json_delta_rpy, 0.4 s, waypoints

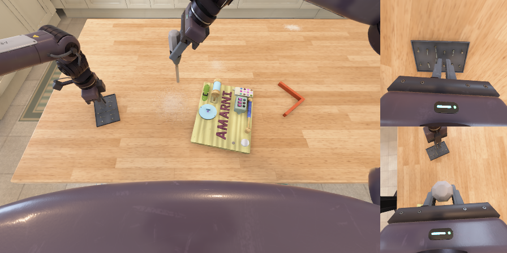R 566 49 272, 0 57 -82, 100 0 0, 34. L 540 366 37, -1 0 -100, 96 27 -1, 9. Base. Head 0 62. Camera 122 2 625, 46 0 -89, 0 -100 0

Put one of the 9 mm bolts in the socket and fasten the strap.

{"right": {"position": {"x": -0.1, "y": -0.2, "z": 0.9}, "grip": 0.22}, "left": {"position": {"x": -2.1, "y": 9.7, "z": -21.7}, "rotation": {"roll": 0.0, "pitch": -0.5, "yaw": 0.1}}, "base": {"forward": 0.0, "left": -0.1, "turn_left": 0.0}, "head": {"pan": 0.0, "tilt": -0.2}}
